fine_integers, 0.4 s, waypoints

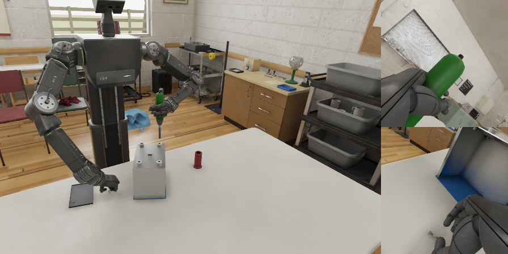R 419 -160 22, -24 -1 -97, -4 100 0, 11, tips 14 21 91, 15 54 92, 5 36 62, -8 34 56, -18 32 50. L 402 58 377, 17 -98 11, -95 -19 -24, 0, tips 13 -45 102, 17 -64 105, 4 -38 105, -10 -50 102, -23 -52 91. Base. Camera 1340 -369 791, -74 51 -44, 54 84 5
41915,-15991,2248,520,-29020,48,1132,1390,2118,9055,1455,5393,9190,508,3626,6239,-820,3385,5558,-1754,3245,4977,40170,5817,37653,11486,-12350,15727,0,1345,-4510,10195,1714,-6414,10483,369,-3835,10467,-1028,-4969,10238,-2332,-5158,9094,0,0,0

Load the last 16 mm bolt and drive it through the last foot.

41911,-15915,1851,511,-29015,-35,464,1446,2694,8824,1650,4385,8788,478,3638,6163,-820,3385,5408,-1744,3292,4873,40074,5796,37728,11512,-12410,15705,0,1267,-7067,8704,1741,-5725,10456,459,-2757,9880,-1026,-4961,10236,-2319,-5083,9078,-3,-6,-1
